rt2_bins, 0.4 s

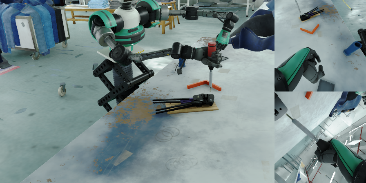R 843 -120 221, 99 -3 -10, 1 98 -19, 0, tips 37 66 101, 19 34 73, 5 32 73, -9 28 70, -21 27 69. L 524 311 113, -54 2 -84, -43 85 30, 2, tips 17 -34 106, 19 -60 108, 6 -43 74, -10 -40 66, -21 -39 60. Base. Camera 1503 -1265 720, -67 61 -43, 70 71 -9

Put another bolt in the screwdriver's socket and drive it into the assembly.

0 128 128 128 128 128 128 255 128 128 128 128 128 128 128 128 128 128 128 128 128 128 128 125 159 122 122 94 82 250 128 128 128 128 128 128 128 128 128 128 128 128 128 128 128 128 128 128
